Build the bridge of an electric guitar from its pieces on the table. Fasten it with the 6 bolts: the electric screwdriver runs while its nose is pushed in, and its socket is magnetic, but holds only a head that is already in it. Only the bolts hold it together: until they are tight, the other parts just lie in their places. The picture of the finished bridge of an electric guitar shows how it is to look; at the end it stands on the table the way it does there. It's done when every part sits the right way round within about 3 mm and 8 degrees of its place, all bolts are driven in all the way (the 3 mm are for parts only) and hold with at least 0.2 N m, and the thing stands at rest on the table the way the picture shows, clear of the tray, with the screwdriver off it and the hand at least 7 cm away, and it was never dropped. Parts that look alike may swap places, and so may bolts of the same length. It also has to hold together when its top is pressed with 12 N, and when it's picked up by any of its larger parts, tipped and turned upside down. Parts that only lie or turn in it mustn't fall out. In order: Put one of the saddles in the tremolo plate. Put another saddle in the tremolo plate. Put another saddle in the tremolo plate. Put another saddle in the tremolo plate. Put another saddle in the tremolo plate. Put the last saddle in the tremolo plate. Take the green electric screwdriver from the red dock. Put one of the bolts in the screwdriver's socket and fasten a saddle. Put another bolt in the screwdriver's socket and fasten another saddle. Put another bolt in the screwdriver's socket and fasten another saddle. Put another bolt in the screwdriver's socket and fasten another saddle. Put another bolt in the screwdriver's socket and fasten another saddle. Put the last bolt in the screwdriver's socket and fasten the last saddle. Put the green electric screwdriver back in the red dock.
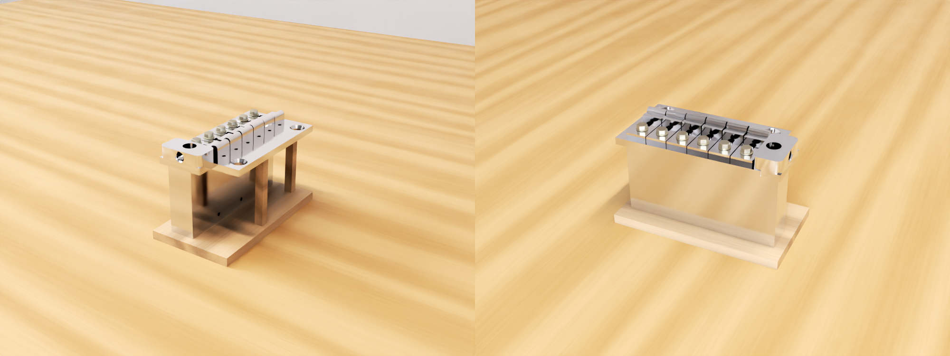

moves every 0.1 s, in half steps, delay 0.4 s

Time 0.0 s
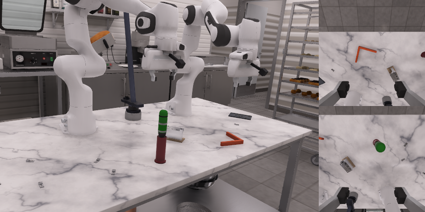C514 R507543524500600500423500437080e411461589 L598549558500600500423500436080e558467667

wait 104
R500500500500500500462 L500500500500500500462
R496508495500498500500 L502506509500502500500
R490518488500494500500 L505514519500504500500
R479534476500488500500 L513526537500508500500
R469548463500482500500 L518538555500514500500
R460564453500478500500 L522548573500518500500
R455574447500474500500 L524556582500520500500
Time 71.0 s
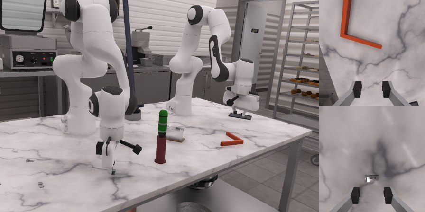C514 R464620478500600500502500400042e430479537 L613596603500600500436500576036e564466673

R500510500
R503504500
hold
R500502500
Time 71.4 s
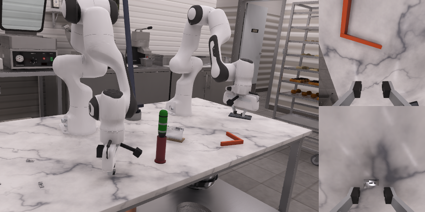C514 R464623478500600501502501400042e431481535 L613596603500600500436500576036e564466673

hold
R500502500
R500502500
hold
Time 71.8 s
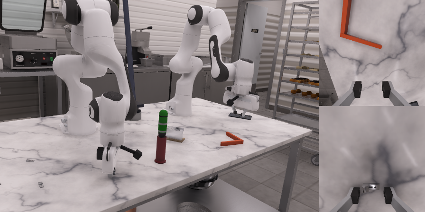C514 R464625478500600500502500400042e432482534 L613596603500600500436500576036e564466673

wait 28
R500500500500500500460
R500500500500500500460
R500500500500500500460
R500500500500500500463
hold
hold
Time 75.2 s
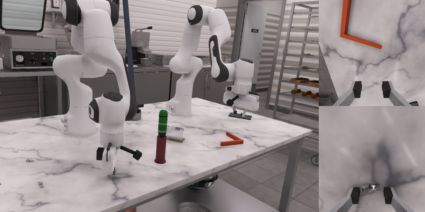C514 R464625478500600500502500400042e432482533 L613596603500600500436500576036e564466673

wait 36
R500496500
R500486500
R500472503
R503458516
R505450537500502500500
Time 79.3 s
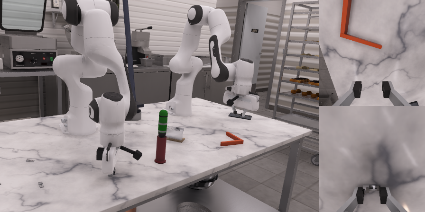C514 R464625478500600500502500400027e432482533 L613596603500600500436500576036e564466673

R510454568500506500500
R511464593501508502500
R512478605501508502500
R514486606501510502500
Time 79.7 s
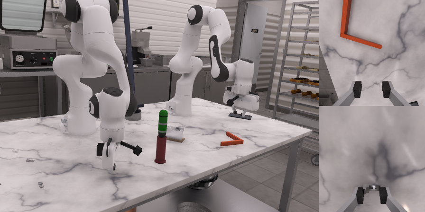C514 R464620479500600500501500400027e430478537 L613596603500600500436500576036e564466673

R518492608501510502500
R522492607500508500500
R531490605502508499500
R540488600503510500500
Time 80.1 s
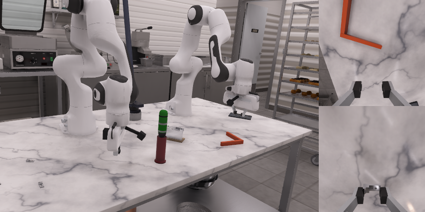C514 R467612497500600500496500400027e428470551 L613596603500600500436500576036e564466673

R548486598501510502500
R556484597500508500500
R563486593502508499500
R569490588503510500500
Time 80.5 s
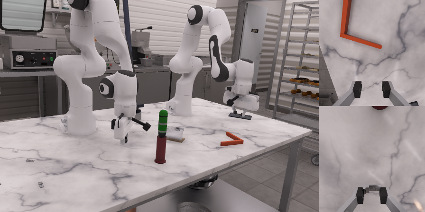C514 R471610520500600499488500401027e426465562 L613596603500600500436500576036e564466673

R574490584503510500500
R579488578502508499500
R585486572502508499500
R589488569502508499500
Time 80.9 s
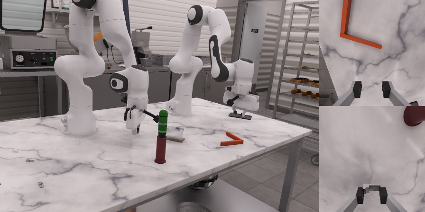C514 R483607540500600499480499402027e426463572 L613596603500600500436500576036e564466673

R591490564502508499500
R589494559502508499500
R579498551500508500500
R565506542500506500500
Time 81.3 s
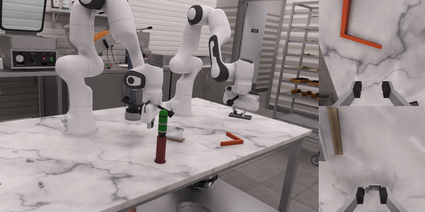C514 R499604557500600500473500404027e430464575 L613596603500600500436500576036e564466673

R546516529502504499500
R528524518
R514522507
R504516502
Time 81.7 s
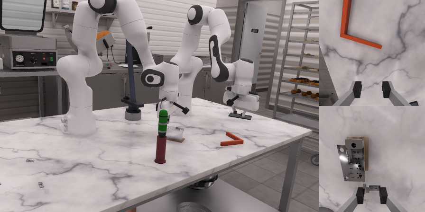C514 R517603570499600500466499406027e439467574 L613596603500600500436500576036e564466673

R500508500
hold
R500500500
hold
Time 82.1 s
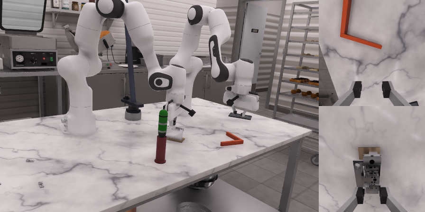C514 R524607575499600500465500406027e447471572 L613596603500600500436500576036e564466673

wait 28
R500502500
R500508500
R500512500
R500512500
R500510500
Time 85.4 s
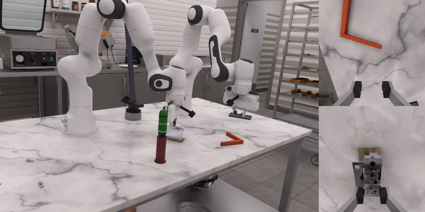C514 R524608575500600500465500406027e447472572 L613596603500600500436500576036e564466673

R500506500
R502502499499500498500
R502502499
hold
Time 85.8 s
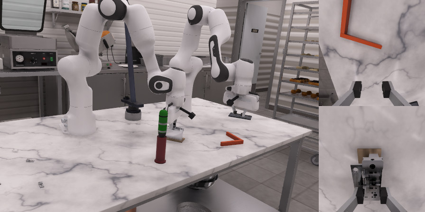C514 R524610574499600500465500406027e448473572 L613596603500600500436500576036e564466673

R500502500
R500502500
hold
hold
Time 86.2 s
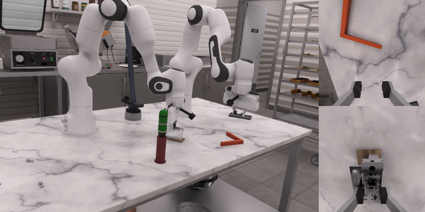C514 R524611574500600500465500406027e449473572 L613596603500600500436500576036e564466673

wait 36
R500500500500500500514
R500500500500500500509
hold
hold
R500494500
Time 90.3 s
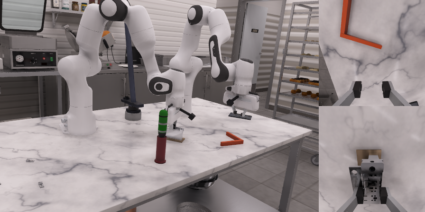C514 R524611574500600500465500406027e450473571 L613596603500600500436500576036e564466673

R500484500
R497472497500502500500
R494462492
R480464480501506502506
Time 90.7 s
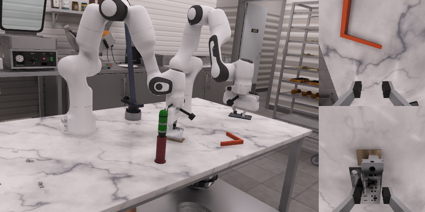C514 R524611574500600500465500406036e450473571 L613596603500600500436500576036e564466673

R462476458500512500500
R446490439500518500500
R437498428500520500500
R431504422501520502500
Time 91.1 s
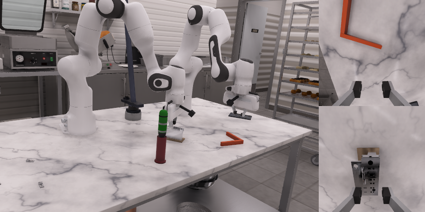C514 R523606574500600500464500407036e445471573 L613596603500600500436500576036e564466673

R429508422500522503500
R430510423498522501500
R430512423500520500500
R426512424500520500500
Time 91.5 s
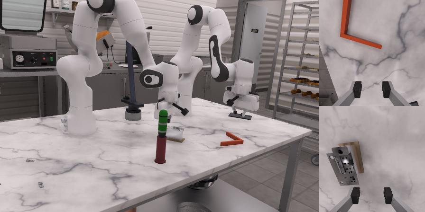C514 R513603562501600500453500411042e436466573 L613596603500600500436500576036e564466673

R422510427498520501500
R422510427498518501500
R422508427498518501500
R421506425498518501500
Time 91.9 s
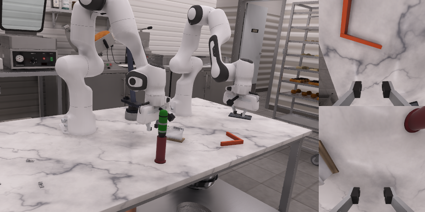C514 R498605545500600501440501420042e431465571 L613596603500600500436500576036e564466673

R422504427500516500500
R419506429500516500500
R416508432498516501500
R415508433498516501500
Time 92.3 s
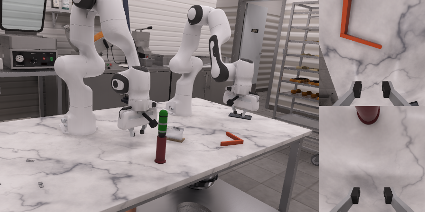C514 R481607529500600500430500429042e427464568 L613596603500600500436500576036e564466673

R415506436498516501500
R414504442498518501500
R412506446500518503500
R409508451501518502500
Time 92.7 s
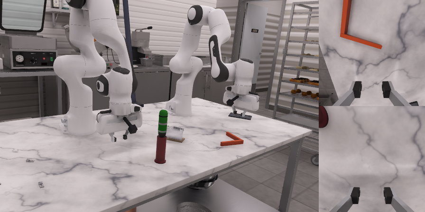C514 R464608514501600500422501438042e423464563 L613596603500600500436500576036e564466673

R403508456500518500500
R398508463498520501500
R396508470498520501500
R397508477498518501500
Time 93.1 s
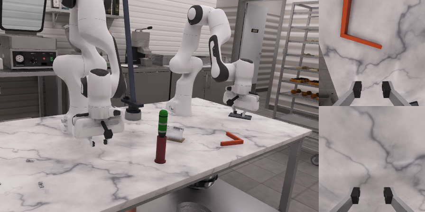C514 R445609501500600500415500448042e419465558 L613596603500600500436500576036e564466673

R398508484498518501500
R397510490500520500500
R398512494500520500500
R407512495500518503500
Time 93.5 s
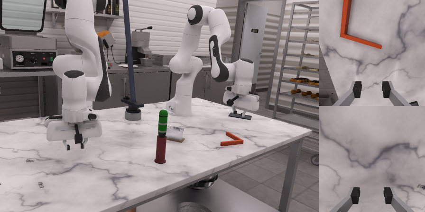C514 R424611493500600500408501460042e415466554 L613596603500600500436500576036e564466673

R418514496500516503500
R434514496500512500500
R451514497500510500500
R469514497
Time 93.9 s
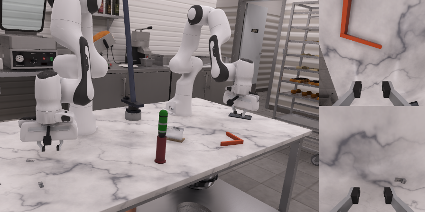C514 R402613490501600500404501473042e409468550 L613596603500600500436500576036e564466673

R484514500
R494510500
R499504498
hold
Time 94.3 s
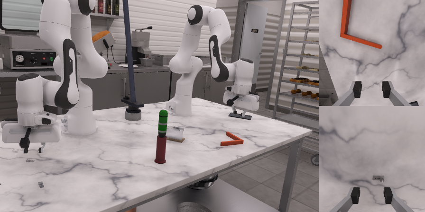C514 R387616489501600500401501483042e405470545 L613596603500600500436500576036e564466673

hold
hold
hold
hold
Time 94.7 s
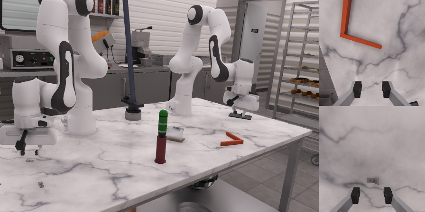C514 R385618489500600500401500484042e404471542 L613596603500600500436500576036e564466673

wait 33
R500504500
R497510500
R496518501
R494526500
R496528501
R498522501
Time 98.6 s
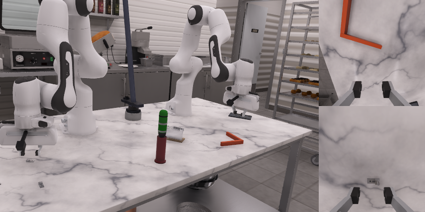C514 R385618489500600500401500483042e404471542 L613596603500600500436500576036e564466673

R500512500
R500506500
R500504500
hold
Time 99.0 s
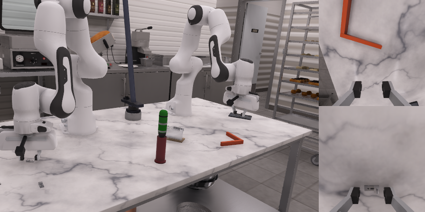C514 R384624489500600500401500483042e402475536 L613596603500600500436500576036e564466673

R500502500
hold
hold
hold
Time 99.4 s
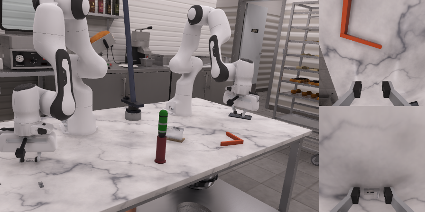C514 R384625489500600500401500483042e402476535 L613596603500600500436500576036e564466673

hold
hold
hold
R500502500
hold
R500500500
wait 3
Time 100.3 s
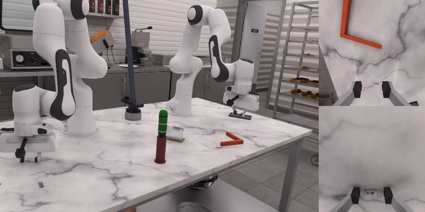C514 R384625489500600500401500483042e402476535 L613596603500600500436500576036e564466673

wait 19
R500500500500500500460
R500500500500500500460
R500500500500500500460
R500500500500500500471
hold
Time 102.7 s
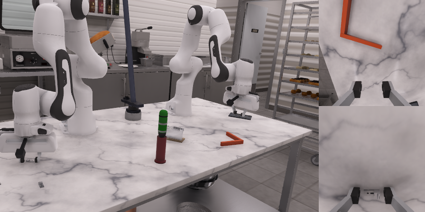C514 R384625489500600500401500483042e402476535 L613596603500600500436500576036e564466673

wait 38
R500498500
R500488500
R500472500
R503448500
R503428500
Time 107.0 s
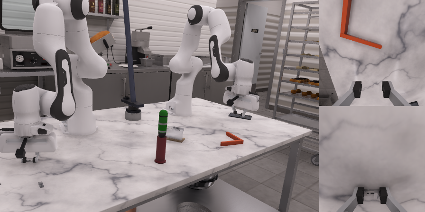C514 R384625489500600500401500483027e402476535 L613596603500600500436500576036e564466673

R504408499500498500500
R507396502500496500500
R510390502500492500500
R513394502503488500500
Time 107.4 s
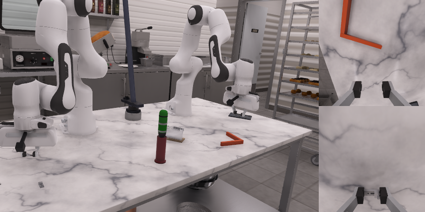C514 R384617489500600500401500484027e403472541 L613596603500600500436500576036e564466673

R520396502503482500500
R528404502502476499500
R540420501502470499500
R547440500503466500500
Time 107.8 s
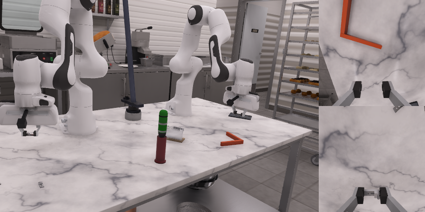C514 R386596490500600499402500479027e402462565 L613596603500600500436500576036e564466673

R552466500501462502500
R554486499500462500500
R554498502502462499500
R552498503502464499500
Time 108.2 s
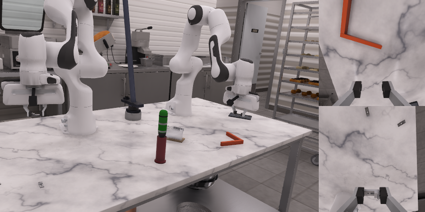C514 R393577490500600500408500461027e399461587 L613596603500600500436500576036e564466673

R551500504500464500500
R551500504499462498500
R552500503499462498500
R552498503500464500500
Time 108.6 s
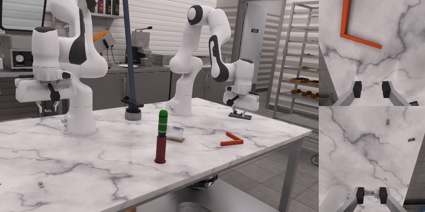C514 R406574490500600501425500434027e398461591 L613596603500600500436500576036e564466673

R552498503500464500500
R551498501502464499500
R549500503502462499500
R548500504500462500500
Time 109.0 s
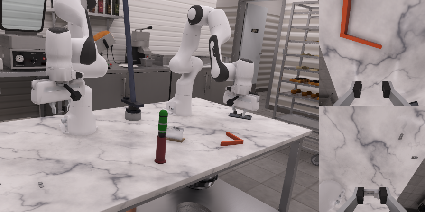C514 R416574491500600500443500418027e397461591 L613596603500600500436500576036e564466673

R550500507499464498500
R552500511499464498500
R551502517500464500500
R549500521502464499500
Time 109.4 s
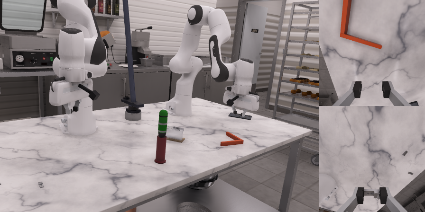C514 R426574492500600500469500405027e397461589 L613596603500600500436500576036e564466673

R549500524502462499500
R550498526500462500500
R551500530500464500500
R550498534500464500500
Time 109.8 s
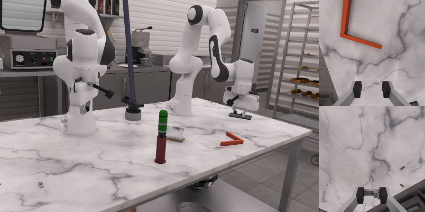C514 R437574495499600500496500400027e397461588 L613596603500600500436500576036e564466673

R549500537502462499500
R551498538502462499500
R550500541502464499500
R549502542499464498500
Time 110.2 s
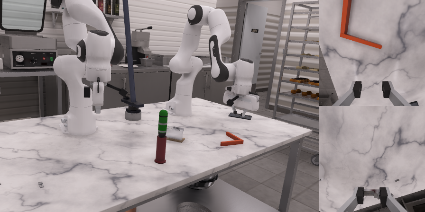C514 R448574501499600500524500403027e397461588 L613596603500600500436500576036e564466673

R549504542500464500500
R549500542502464499500
R549498542502462499500
R550498544500462500500
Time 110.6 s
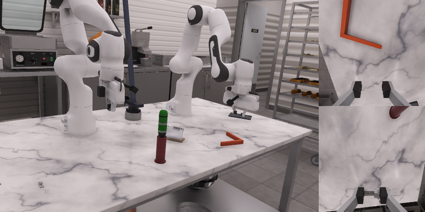C514 R459573509500600500550500413027e395461589 L613596603500600500436500576036e564466673

R550500544500464500500
R549500542502464499500
R548500541502462499500
R548500541502462499500
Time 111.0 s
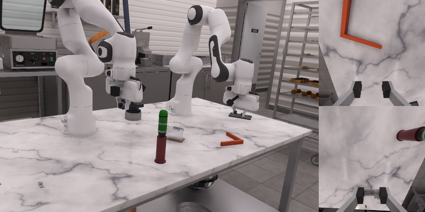C514 R469574519500600500572500431027e395461588 L613596603500600500436500576036e564466673

R545500541500464500500
R545498541500464500500
R542498540502464499500
R539498540502462499500
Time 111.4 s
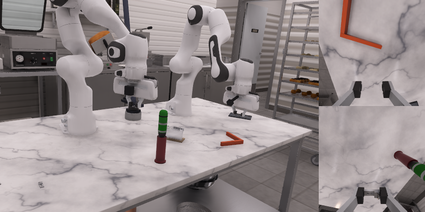C514 R480574528500600500589500454027e396461586 L613596603500600500436500576036e564466673

R536498540502462499500
R536500540500464500500
R534502537500464500500
R532502535500464500500
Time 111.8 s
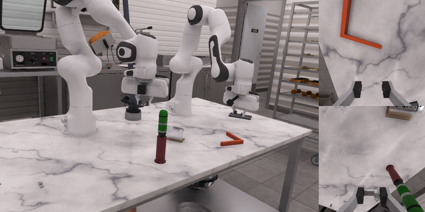C514 R490573538500600500599500484027e400461584 L613596603500600500436500576036e564466673

R530500532502464499500
R528502534502462499500
R527502535500462500500
R527500538500464500500
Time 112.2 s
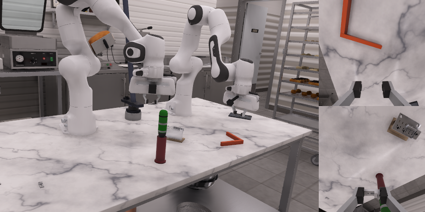C514 R498573546500600500599500512027e403460582 L613596603500600500436500576036e564466673

R525500536500464500500
R527498535500464500500
R528498534502464499500
R528498534502464499500
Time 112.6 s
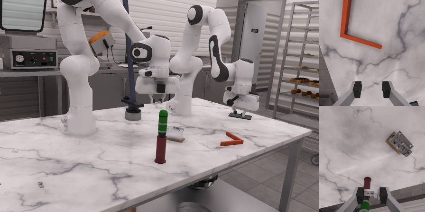C514 R503574553499600500593501536027e406460581 L613596603500600500436500576036e564466673

R527500535500464500500
R527502538500464500500
R525510536500464500500
R527518535502462499500
